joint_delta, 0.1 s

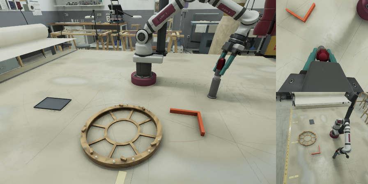R joints -78 44 75 -40 93 119, 140 403 151, 15 -31 -94, -91 -42 0, 35. Camera 882 136 418, -85 -17 -49, -19 98 -1

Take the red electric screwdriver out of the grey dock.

R500499500499502499465
